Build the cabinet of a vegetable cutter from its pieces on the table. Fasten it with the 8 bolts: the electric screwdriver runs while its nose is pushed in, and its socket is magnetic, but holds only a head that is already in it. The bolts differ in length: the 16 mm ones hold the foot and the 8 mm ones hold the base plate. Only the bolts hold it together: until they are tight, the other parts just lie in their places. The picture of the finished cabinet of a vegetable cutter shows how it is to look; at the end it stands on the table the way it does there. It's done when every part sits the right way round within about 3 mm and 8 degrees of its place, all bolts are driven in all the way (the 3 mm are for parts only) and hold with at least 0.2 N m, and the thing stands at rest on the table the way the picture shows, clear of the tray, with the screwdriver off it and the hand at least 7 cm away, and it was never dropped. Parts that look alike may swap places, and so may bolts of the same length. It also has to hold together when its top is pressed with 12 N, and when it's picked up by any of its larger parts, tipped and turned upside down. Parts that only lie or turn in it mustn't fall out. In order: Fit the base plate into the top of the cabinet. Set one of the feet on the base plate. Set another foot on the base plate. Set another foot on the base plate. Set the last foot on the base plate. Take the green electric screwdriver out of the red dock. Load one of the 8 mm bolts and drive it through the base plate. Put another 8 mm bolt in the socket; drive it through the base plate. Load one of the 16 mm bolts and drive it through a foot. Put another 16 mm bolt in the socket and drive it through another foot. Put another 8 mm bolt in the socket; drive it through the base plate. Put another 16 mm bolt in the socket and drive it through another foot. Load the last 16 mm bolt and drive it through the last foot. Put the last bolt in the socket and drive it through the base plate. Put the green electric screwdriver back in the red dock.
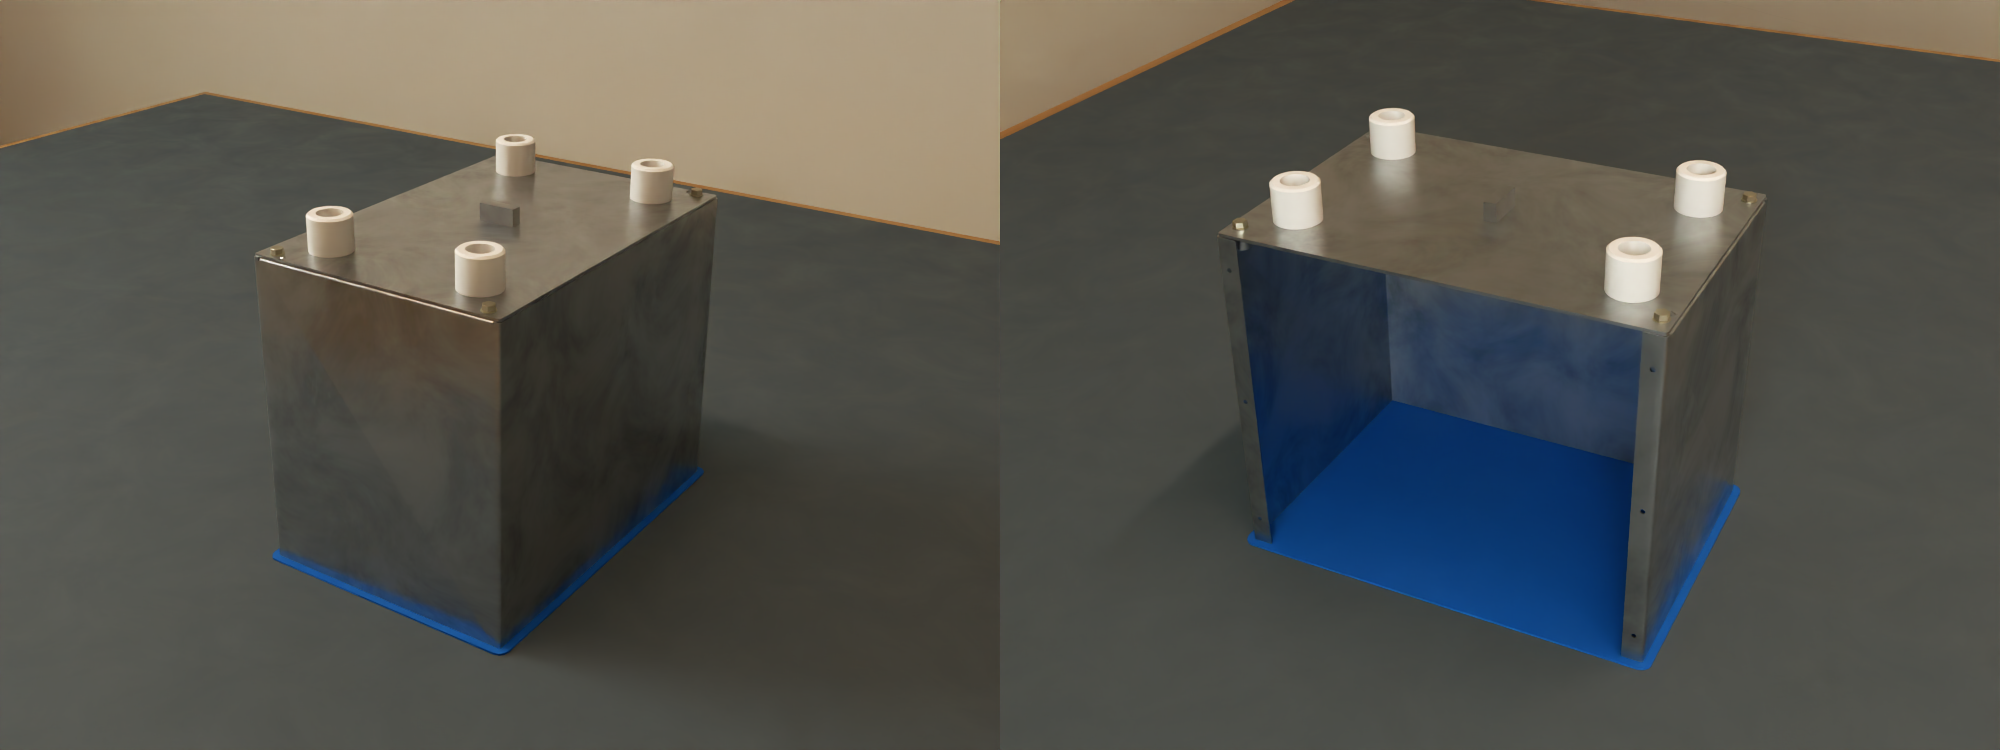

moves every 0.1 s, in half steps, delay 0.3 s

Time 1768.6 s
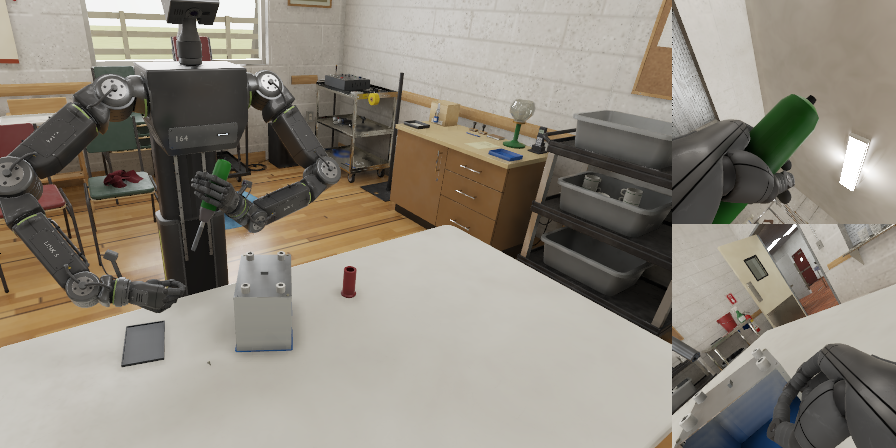C526 R420653470558525577580501440000t515535590i516543591m506537553r491536547l482535543e329597483 L428593493415450482456547576000t514453601i517437604m504463604r490450602l477450590e500617574

hold
hold
hold
hold
Lm501511494
hold
hold
Lm501510494
hold
hold
Lm501512494
hold
Lm501511494
Lm501510494
hold
hold
Lm501511494
hold
Lm501510495
hold
hold
hold
hold
hold
hold
hold
hold
hold
hold
hold
hold
hold
hold
hold
hold
hold
hold
hold
hold
hold
hold
hold
hold
hold
hold
hold
hold
hold
hold
Lm501511494
hold
hold
hold
hold
hold
hold
hold
hold
hold
hold
hold
hold
hold
hold
hold
hold
hold
hold
hold
hold
hold
hold
hold
hold
hold
hold
hold
hold
hold
hold
hold
hold
hold
hold
hold
hold
hold
hold
hold
hold
hold
hold
hold
hold
hold
hold
hold
hold
hold
hold
hold
hold
hold
hold
hold
hold
hold
hold
hold
hold
hold
hold
hold
hold
hold
hold
hold
hold
Lm501511493
hold
hold
Lm501511494
hold
Lm501510495
hold
hold
hold
hold
hold
hold
hold
hold
hold
hold
hold
hold
hold
hold
hold
hold
hold
hold
hold
hold
hold
hold
hold
hold
hold
hold
hold
hold
hold
hold
hold
hold
hold
hold
hold
hold
hold
hold
hold
hold
Lm501510495
hold
hold
hold
hold
hold
hold
hold
hold
hold
hold
hold
hold
hold
hold
hold
hold
hold
hold
hold
hold
hold
hold
hold
hold
hold
hold
hold
hold
hold
hold
hold
hold
hold
hold
hold
hold
Lm501511494
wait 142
L500494506
L500488503
L500484503
L501494501
L500516503
L501542501
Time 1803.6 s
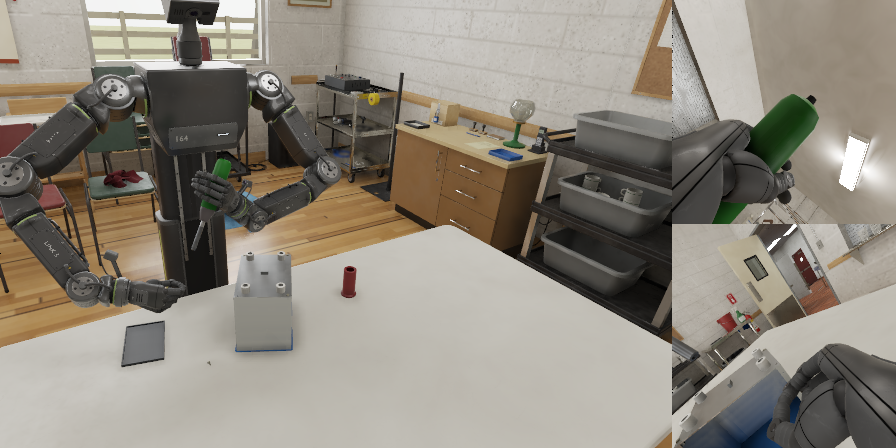C526 R420653470558525577580501440000t515535590i516543591m506537553r491536547l482535543e329597483 L428593494415450482456547576000t514453601i517437604m504463604r490450602l477450590e500617574

L500562500
L500562500
L499550501
L499530504
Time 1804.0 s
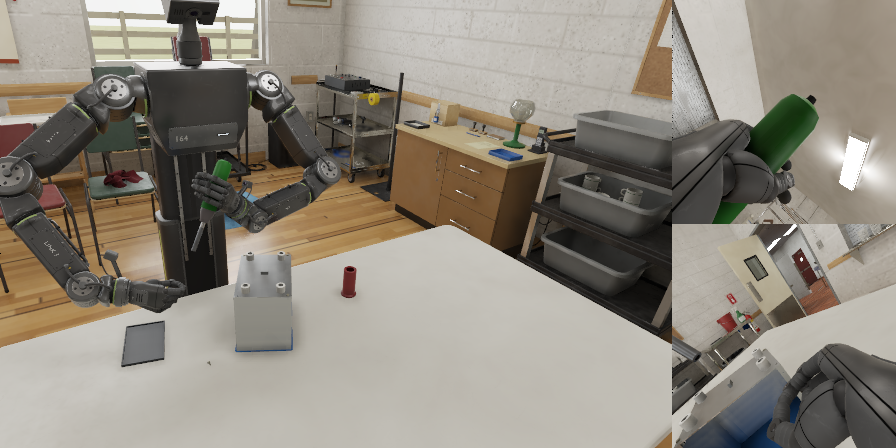C526 R420653470558525577580501440000t515535590i516543591m506537553r491536547l482535543e329597483 L428595493415450482456547576000t514453601i517437604m504463604r490450602l477450590e499617574

hold
hold
hold
hold
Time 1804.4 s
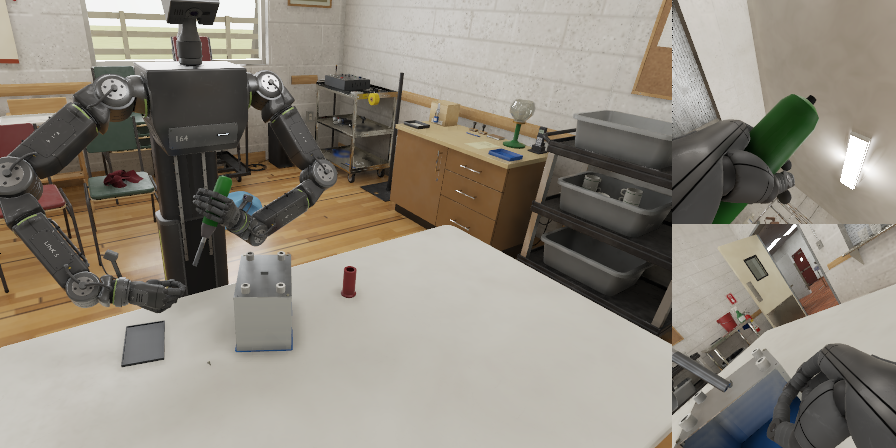C526 R420653470558525577580501440000t515535590i516543591m506537553r491536547l482535543e329597483 L428604493415450482456547576000t514453601i517437604m504463604r490450602l477450590e497619574

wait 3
Rt500504498
Rt500501499i500500499m500500503r500500501l501499502
Rt499496500i499505501m500498506r500499505l501499503
Rt499493501i499508501m500499506r500498507l501498506
Ri499507501r500498506
Rr500499504
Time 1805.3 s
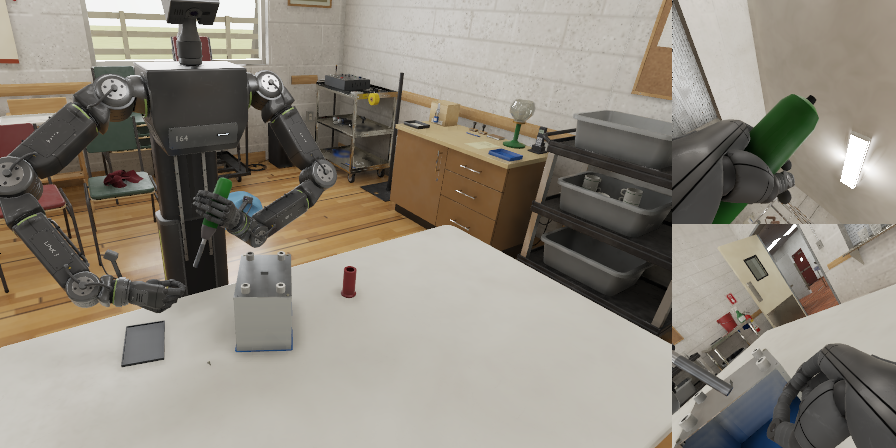C526 R420653470558525577580501440000t515535590i516543590m506537554r491536547l482535544e329597483 L428605493415450482456547576000t514453601i517437604m504463604r490450602l477450590e497619574

Rt500498500m499500504
Rr500500501l500500501
R500498503m500500502l500500501
R499496501
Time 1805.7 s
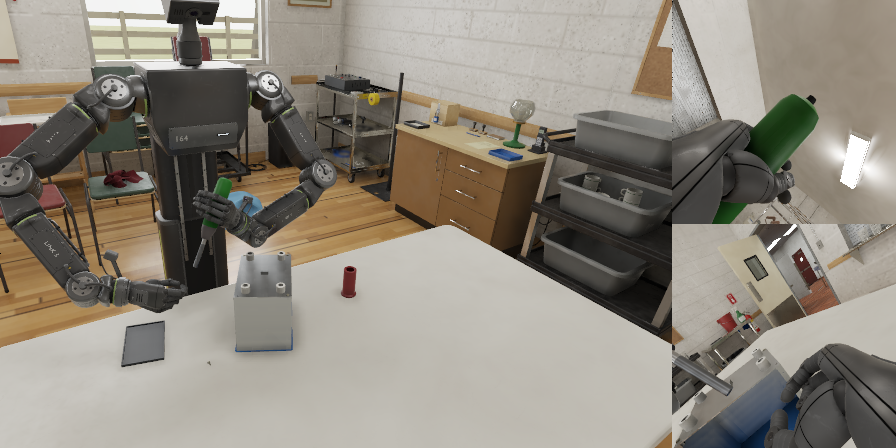C526 R420653470558525577580501440003t514528591i515551591m506536559r491534554l482533549e329597483 L428605493415450482456547576000t514453601i517437604m504463604r490450602l477450590e497619574

R496492496
R491478492
R487460490
R489440492
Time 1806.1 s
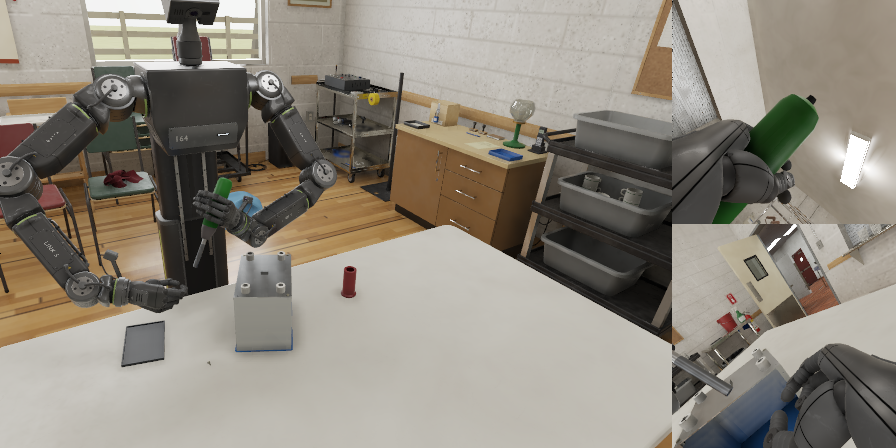C526 R420653470558525577580501440004t514527590i515551592m505536562r491534555l482533550e329597483 L428605493415450482456547576000t514453601i517437604m504463604r490450602l477450590e497619574

R491432494
R496440499
R499458501
R501476501
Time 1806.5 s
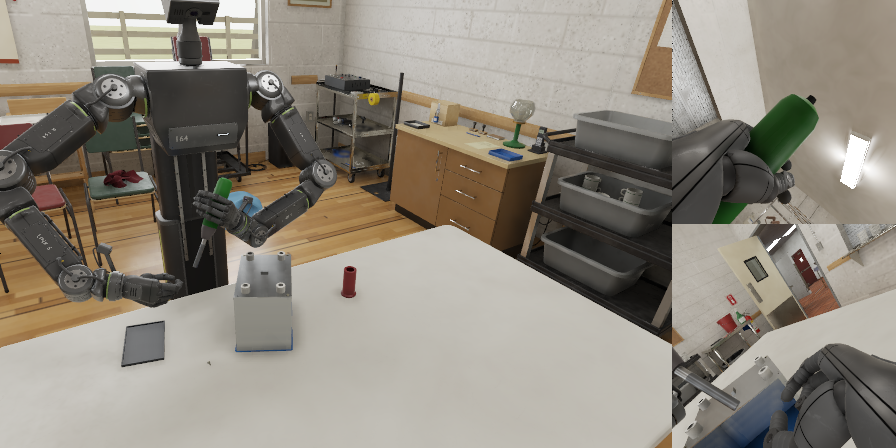C526 R419648468558526577580501439004t514527590i515551592m506536562r491534555l482533550e326594483 L428605493415450482456547576000t514453601i517437604m504463604r490450602l477450590e497619574

hold
hold
R500498503
hold
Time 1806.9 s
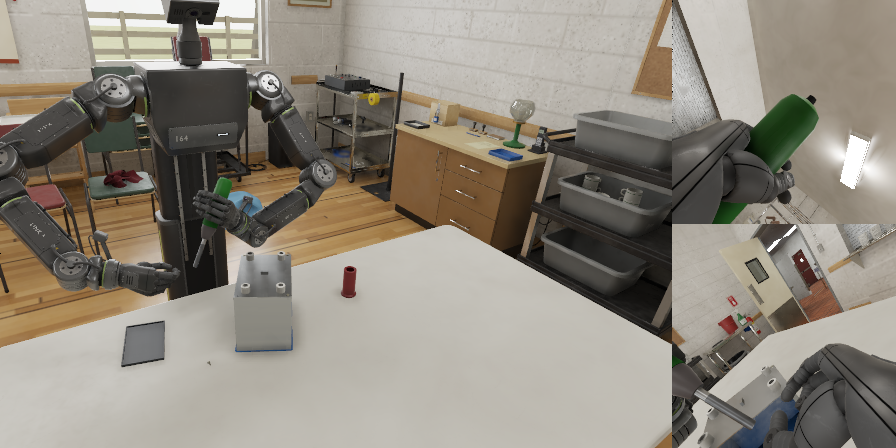C526 R418640468558526577580501440004t514527590i515551592m506536562r491534555l482533550e323589482 L428605493415450482456547576000t514453601i517437604m504463604r490450602l477450590e497619574

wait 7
R507498501494504497500
R520498500484510493500
R535500495473518490500
R548502491460526489500
R554502485449534489500
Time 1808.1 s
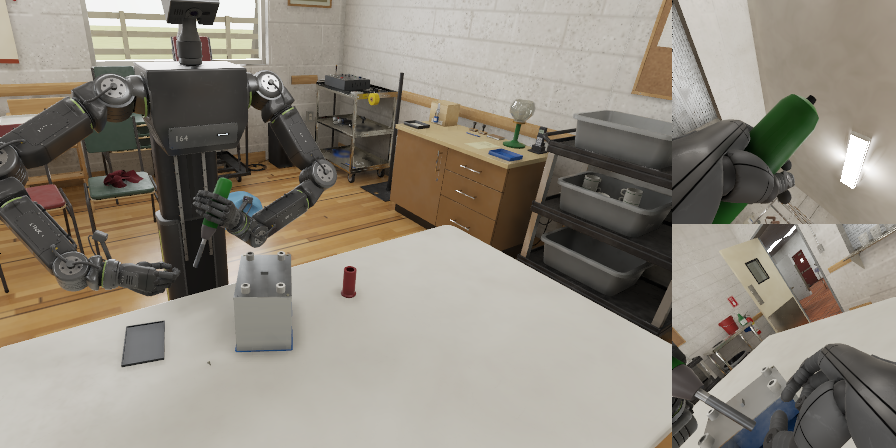C526 R418640468558525577580501440004t514527590i515551592m506536562r491534555l482533550e323589482 L428605493415450482456547576000t514453601i517437604m504463604r490450602l477450590e497619574

R552508478441542495500 Lm501511493
R542514474435546506500
R524524470434550522500 Lm501511494
R498536473435548540500 Li501506500
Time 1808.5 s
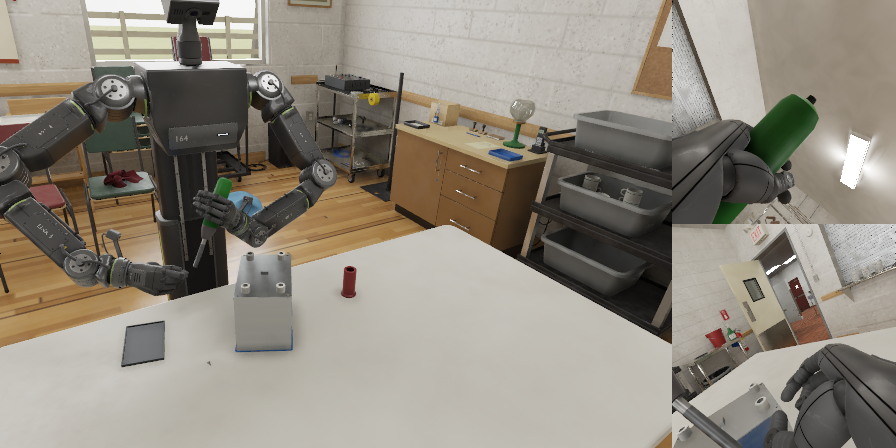C526 R425640465569535563571483432004t514527590i515551592m506536562r491534555l482533550e323593484 L428605493415450482456547576000t514453601i517437604m504463604r490450602l477450590e497619574

R470548479441540557500e478552571
R439556491448528570500e474546575
R415560509461514580500e470540582
R396560529471498584500e468534587
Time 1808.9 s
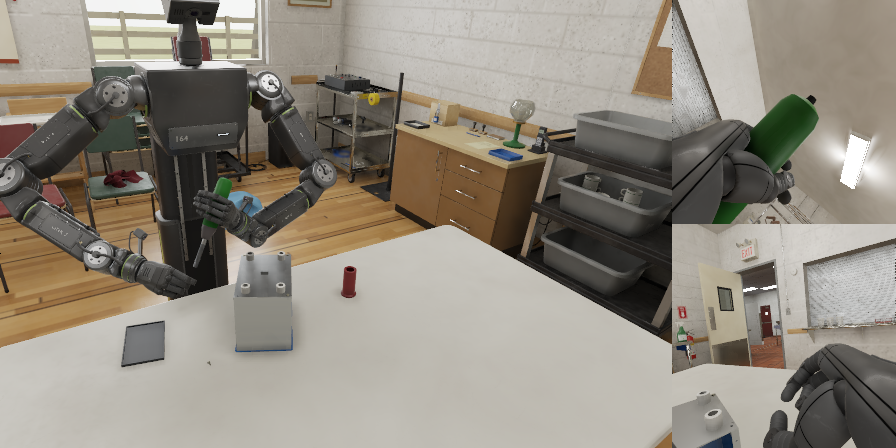C526 R431645459577558526555462426004t514527590i515551592m506536562r491534555l482533550e321602493 L428605493415450482456547576000t514453601i517437604m504464603r490450602l477450590e497619574

R384554543481486582500e467524585
R383544553488476575500e470516579
R390534558495472565500e474510570
R406522553499472555500e478504557
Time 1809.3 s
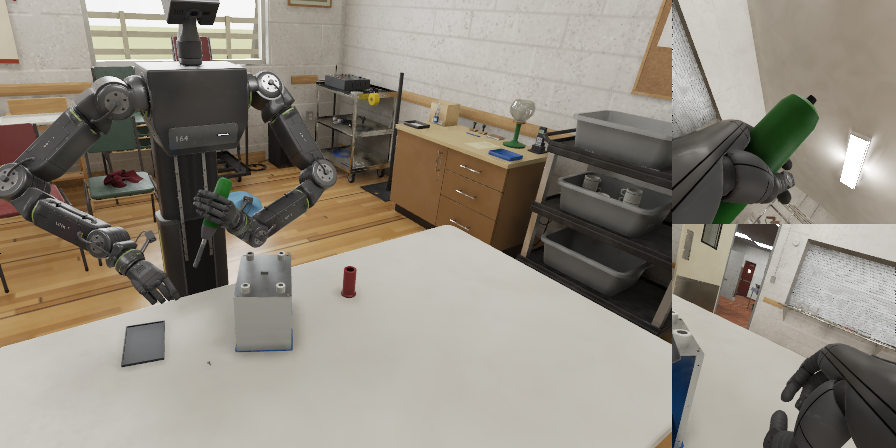C526 R421654457553585501559464428004t514527590i515551592m506536562r491534555l482533550e316609505 L428605493415450482456547576000t514453601i518437605m504464603r490450602l477450590e497619574

R425514545502476541500e483502543
R451506533503482528500e490500527
R473502519
hold
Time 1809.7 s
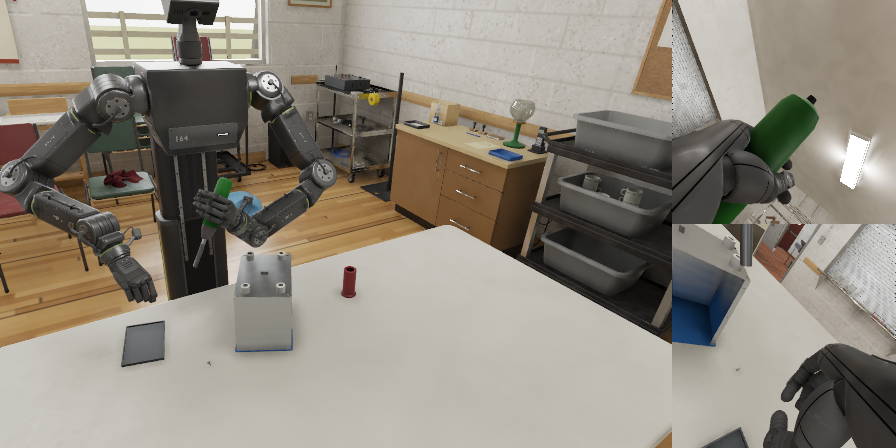C526 R399662466512599499579490439004t514527590i515551592m506536562r491534555l482533550e311611518 L428605493415450482456547576000t514453601i518437605m504464603r490450602l477450590e497619574

hold
hold
hold
hold
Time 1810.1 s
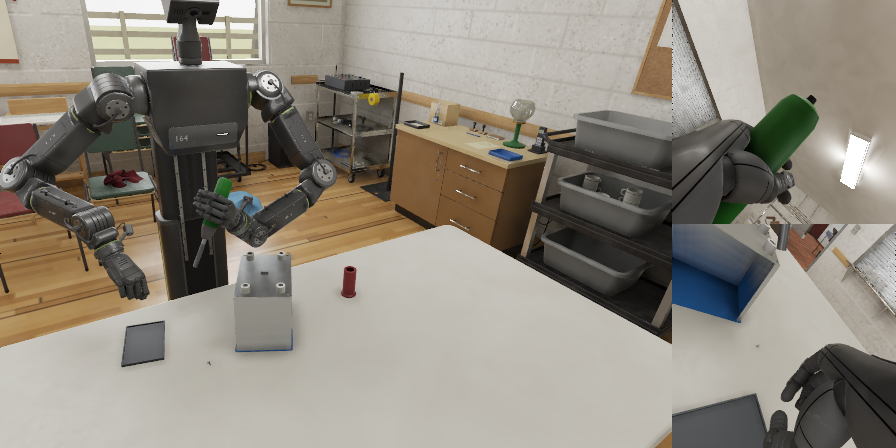C526 R392663469500600501584501446004t514527590i515551592m506536562r491534555l482533550e310610521 L428605493415450482456547576000t514453601i518437605m504464603r490450602l477450590e496619574

hold
Li500506500
Lm501510495
hold
Lm501511494
hold
hold
Lm501510494
hold
Lm501511494l501500500
hold
hold
Lm501510495
Ll500499500
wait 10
Rt500499500i500501500
R504500501500498500500t500494500i499506500
R510504498499496501500t499489501i498512500
R525514491500492503500t499484501i498516500
R548526483501486507500t498485504i498517505
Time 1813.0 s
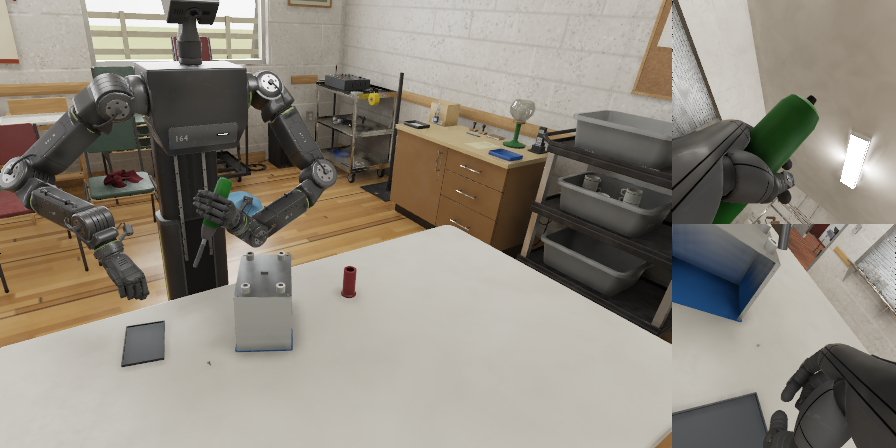C526 R392663469499600501584501446004t514527590i515552592m506536562r491534555l482533550e310610521 L428605493415450482456547576000t514453601i518436605m504463604r490450602l477449591e496619574

R572540470504482510500t499484509i499517511
R592552461506476511500t499486511i500513511
R603560452504474513500
R607564451504470513500t500495504 Li499507499
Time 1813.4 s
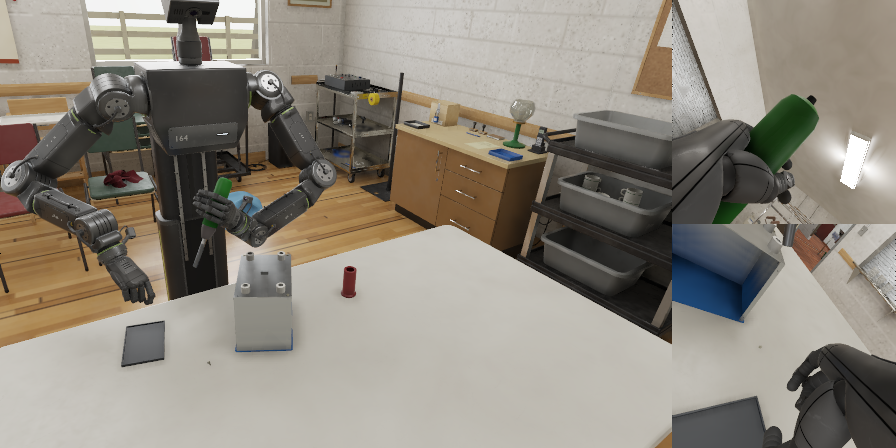C526 R394665468498600501586502448023t514515592i513565592m506536562r491534555l482533550e313613518 L428605493415450482456547576000t514453601i518436605m504463604r490450602l477449591e496619574

R600566455504470513500
R590568462504470513500
R569562473502476510500 Lt500477487
R547550481501482507500 Li501505500
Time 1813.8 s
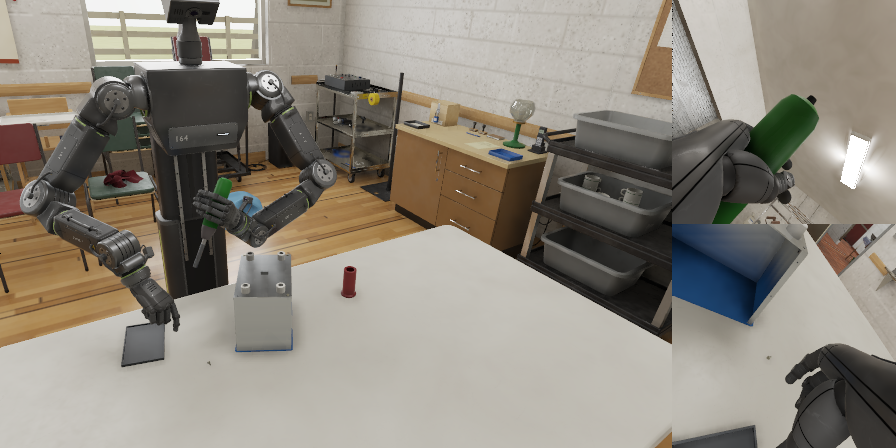C526 R410676460490599504592511462048t512498603i513581604m506536562r491534555l482533550e331620507 L428605493415450482456547576000t514453601i517436605m504463604r490450602l477449591e496619574

R525532491500488503500
R510518498
Lt500476486
R500502503
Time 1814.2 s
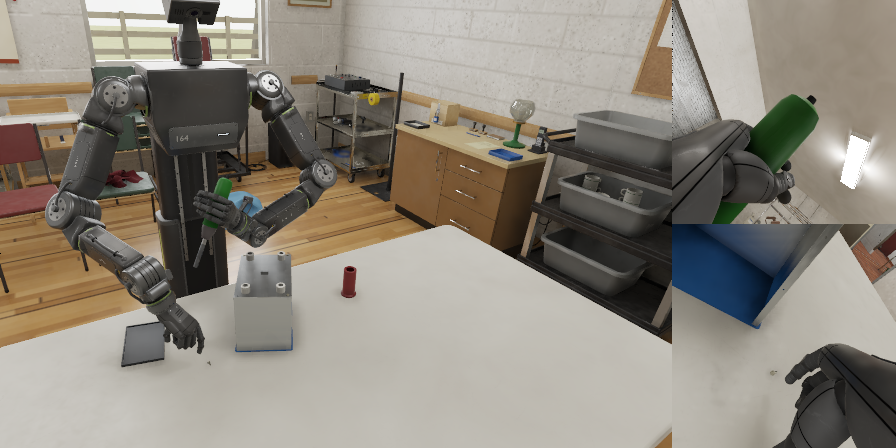C526 R423686455483598504596517476048t513498604i513581604m506536562r491534555l482533550e349623499 L428605493415450482456547576000t514454602i517437604m504463604r490450602l477449591e496619574

hold
hold
hold
hold
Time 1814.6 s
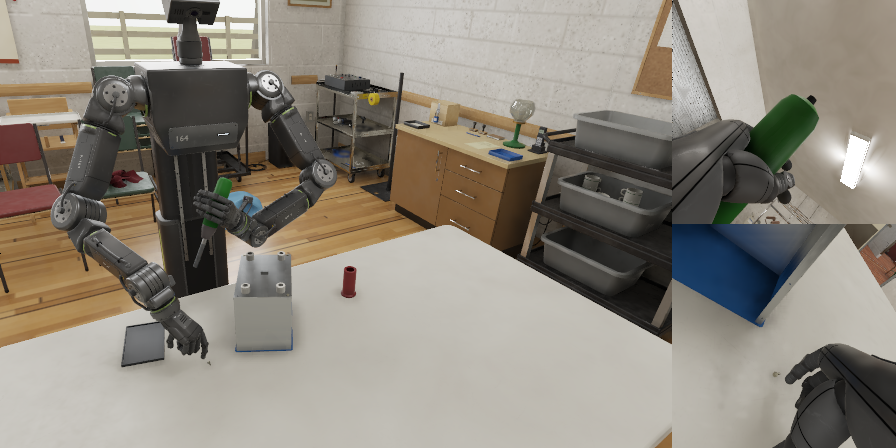C526 R424689454483598504596518479048t513498604i513581604m506536562r491534555l482533550e351623499 L428605493415450482456547576000t514453601i517437604m504463604r490450602l477449591e496619574

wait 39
R501502501
R501506501
R503514503
R501520504
R500522506
R503520506
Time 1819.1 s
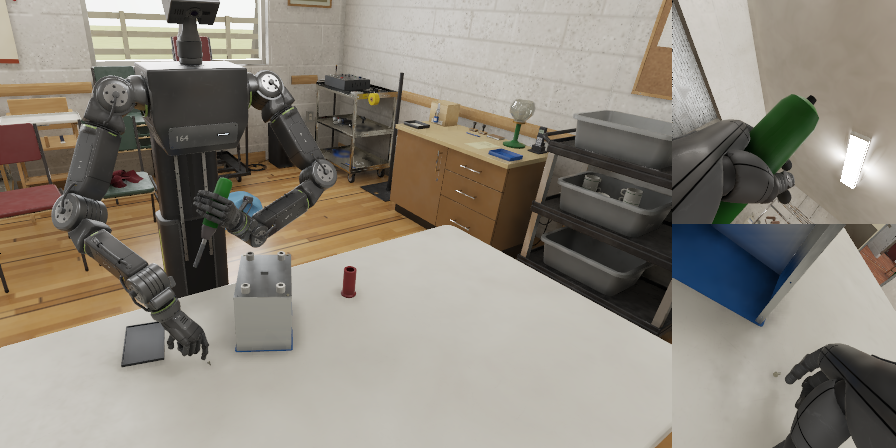C526 R424690454483598504596518479048t513498604i513581604m506536562r491534555l482533550e352623499 L428605493415450482456547576000t514453601i517437604m504463604r490450602l477449591e496619574

R504512507 Lm501511494
R507506510
R509502511
R509500514 Lm501510494
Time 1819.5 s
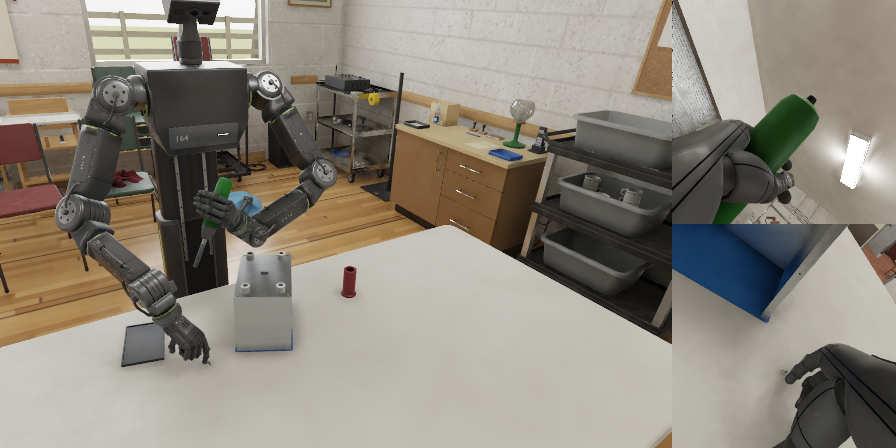C526 R425693454483598504596518479048t513498604i513581604m506536562r491534555l482533550e353624499 L428605493415450482456547576000t514453601i517437604m504463604r490450602l477449591e496619574

R510500513
R511500511
R513498510 Lm501511494
R514498508
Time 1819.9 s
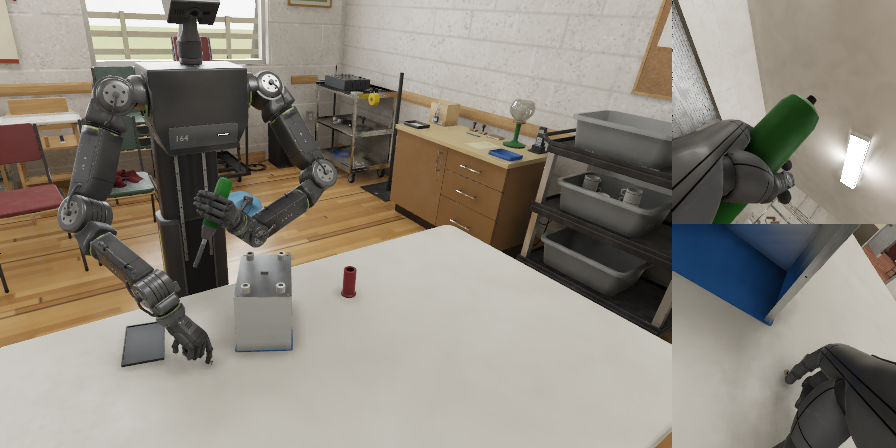C526 R426694456483598504596518479048t513498604i513581604m506536562r491534555l482533550e354624500 L428605493415450482456547576000t514453601i517437604m504463604r490450602l477449591e496619574

R514496506
R514496503 Lm501510495
R510490501
R507484501
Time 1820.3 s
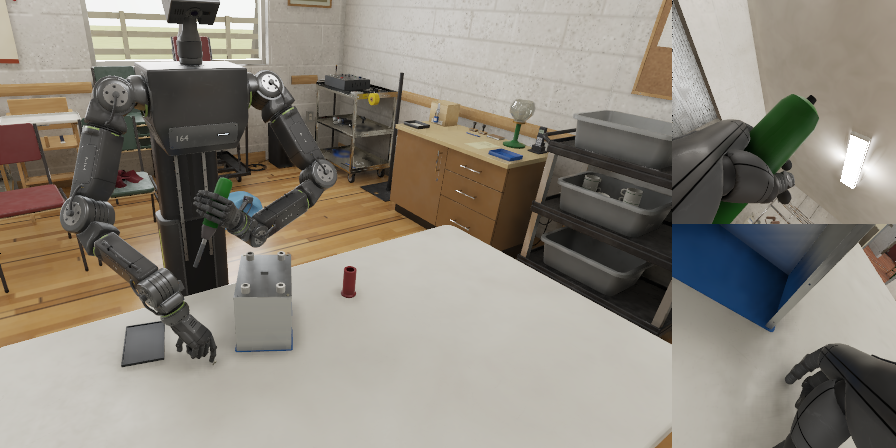C526 R428694457483598504596518479048t513498604i513581604m506536562r491534555l482533550e355625500 L428605493415450482456547576000t514453601i517437604m504464603r490450602l477449591e496619574

R501474504
R499468504
R497468503
R497472503
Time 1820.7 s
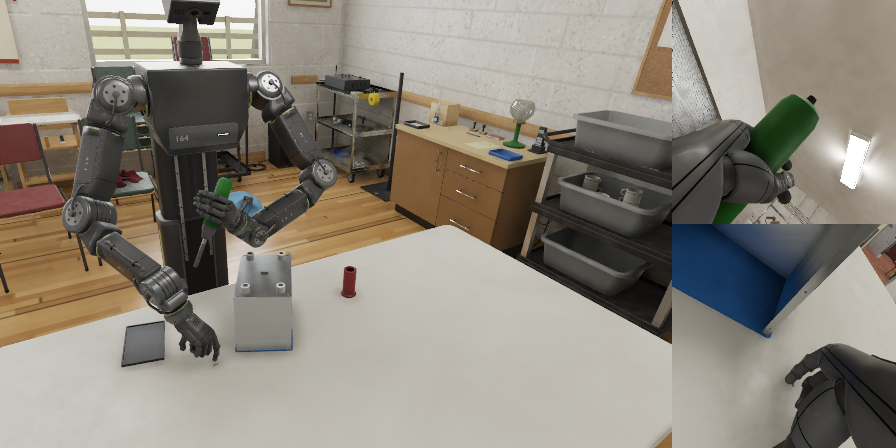C526 R430693457483598504596518479048t513498604i513581604m506536562r491534555l482533550e357625500 L428605493415450482456547576000t514453601i517437604m504463604r490450602l477449591e496619574

R497480503
hold
hold
hold
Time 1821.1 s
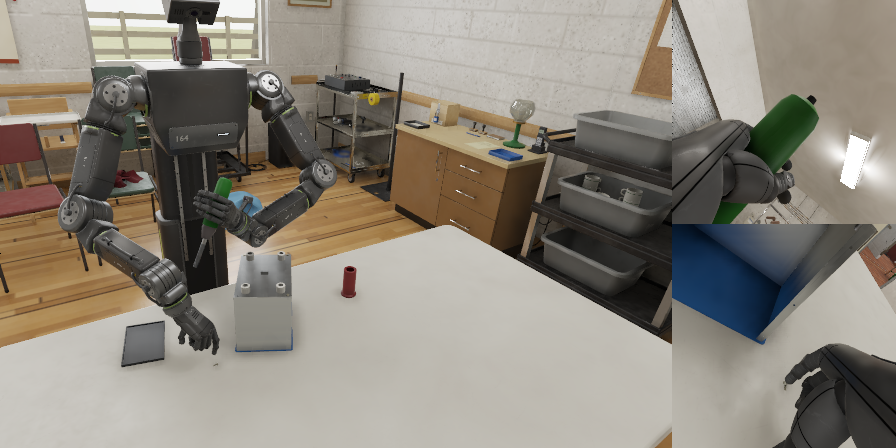C526 R430688457483598504596518479048t513498604i513581604m506536562r491534555l482533550e355624500 L428605493415450482456547576000t514453601i517437604m504463604r490450602l477449591e496619574

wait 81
R500498500
R500496500500502500500
R497492494501506499500t500503497i500494494
R491490483501514496500t500508491i500489487 Lm501511494
R480488461504522493500t500511487i500489488
R465490435506530489500t500511490i500490493
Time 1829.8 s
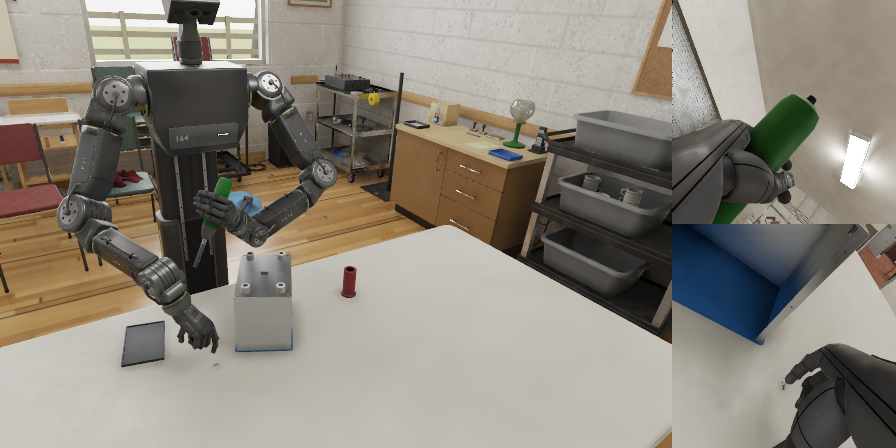C526 R430687457483598504596518479048t513498604i513581604m506536562r491534555l482533550e354624499 L428605493415450482456547576000t514453601i517437604m504463604r490450602l477449591e496619574

R454490410506536486500t500510494i501490498 Lm501510494
R447496392507540484500t501510498i502488500
R445502387507540484500t502512499i502488500
R454506393507542484500i500495500 Lm501511494
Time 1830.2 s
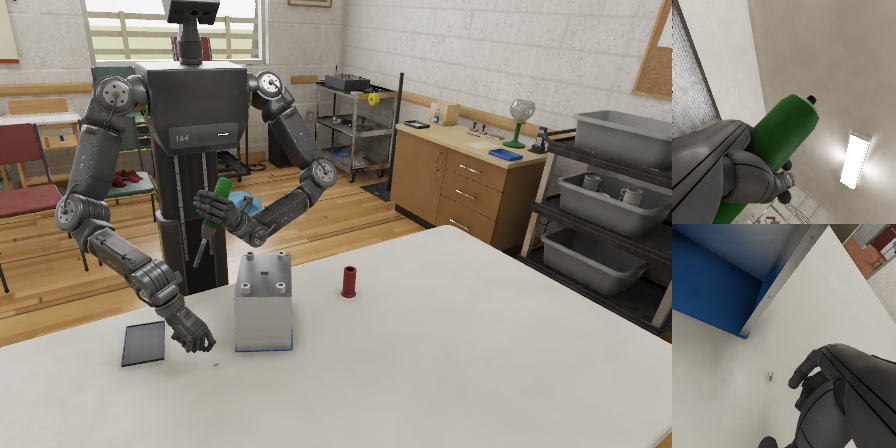C526 R427686452487599508594515469030t513509592i513568592m506536562r491534555l482533550e353623499 L428605493415450482456547576000t514453601i517437604m504463604r490450602l477449591e496619574

R468510415506544483500i501495500
R492512451506546483500t500504500i500497500
R518514493506546483500t499499500i500497499 Lm501510495
R543514536506544483500t500504498i502490496m500500499r500500499l500500499
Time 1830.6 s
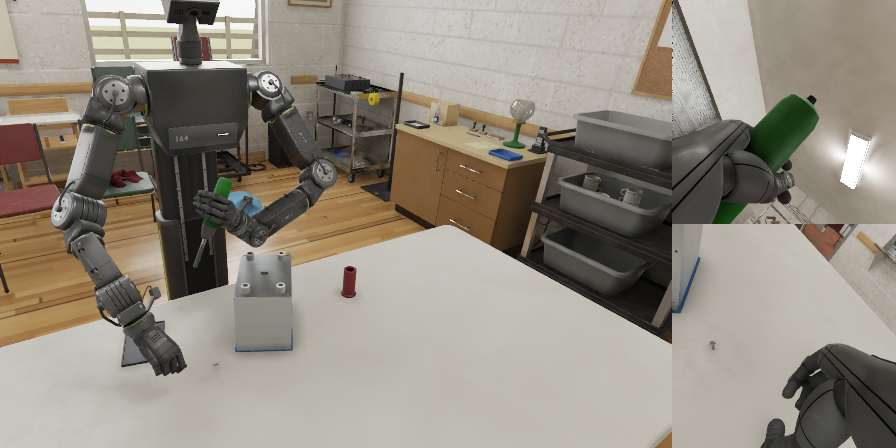C526 R419686434498599514586509449011t514522591i515554592m506536562r491534555l482533550e355620494 L428605493415450482456547576000t514453601i517437604m504464603r490450602l477449591e496619574

R560514570506542483500t501513493i503484491m500500497r500500497l500500498
R573514597507542484500t502518490i503483489
R574516604507542484500t500498502i498508504m500500502r500500501l500500501
R570518597507540484500t499495504i498510505
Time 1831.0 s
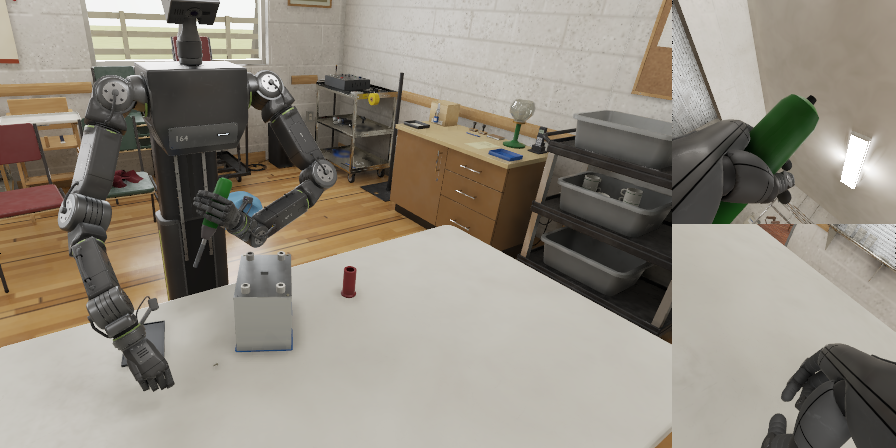C526 R421688429512598517571504429005t514525590i515550591m506536562r491534555l482533550e357622496 L428605493415450482456547576000t514453601i517437604m504463604r490450602l477449591e496619574

R557518579506536486500t500495504
R540518556504530487500e527524558
R524516535503522491500
R511512517e506504508
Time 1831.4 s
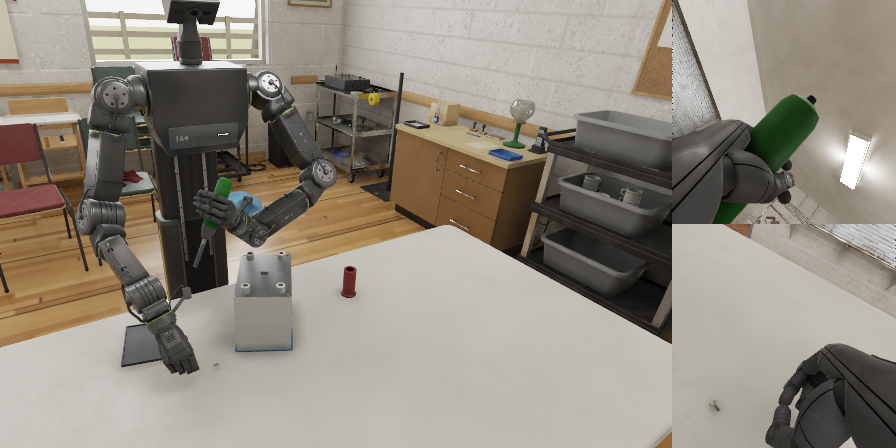C526 R433691444524596517552502415000t515530589i516547590m506536562r491534554l482533549e360630510 L428605493415450482456547576000t514453601i517437604m504463604r490450602l477449591e496619574

hold
hold
hold
hold
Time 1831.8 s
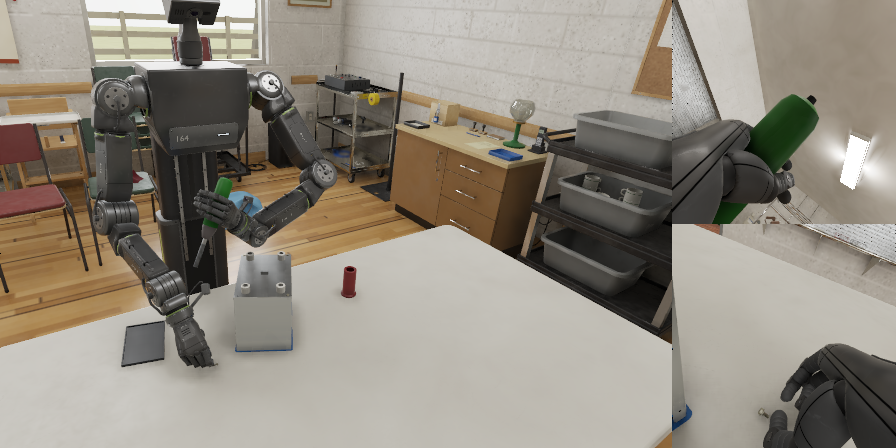C526 R439694451532594515540501408003t515528591i515551592m506536563r491534555l482533550e363633518 L428605493415450482456547576000t514453601i517437604m504463604r490450602l477449591e496619574

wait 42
R501502501e500498492
R504506504501502499500
R507514504e504496484
R510522507
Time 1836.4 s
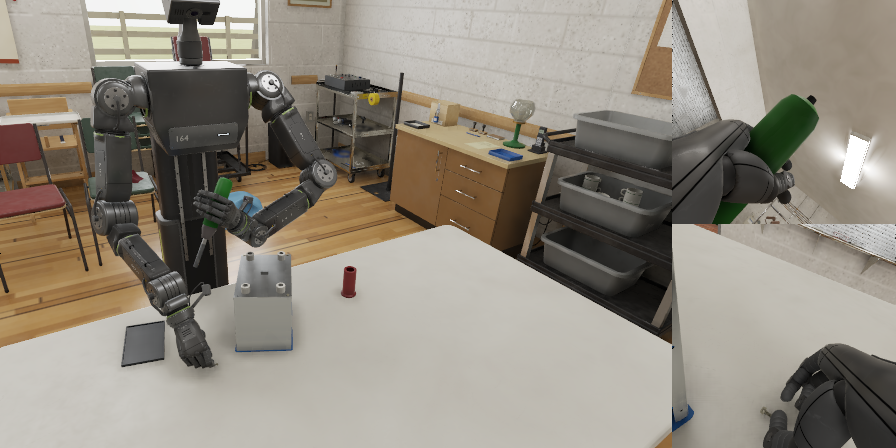C526 R439694452532594515539501408003t515528591i515551592m506536563r491534555l482533550e363633517 L428605493415450482456547576000t514453601i517437604m504463604r490450602l477449591e497619574

R509526503499500499500
R506524503
R501516501
R500510503
